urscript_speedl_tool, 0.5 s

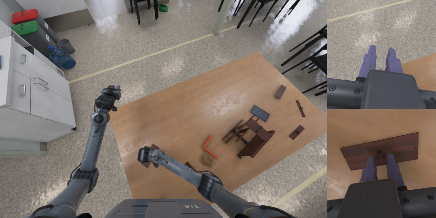R -109 880 -10, 0 100 0, 53 0 85, 22. L -316 619 404, -11 57 82, 99 17 1, 22. Base. Head 0 68. Camera 943, 0 93 38, 100 0 0

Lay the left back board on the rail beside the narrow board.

speedl(in_tool([-0.013, -0.007, 0.053, 0.00, 0.00, -0.03]), a=5) # right
rq_move(196) # right
speedl(in_tool([0.000, 0.000, 0.000, 0.00, 0.00, 0.00]), a=5) # left
rq_move(196) # left
set_base([0.000, 0.000, 0.000])
set_head([0.00, 0.00])
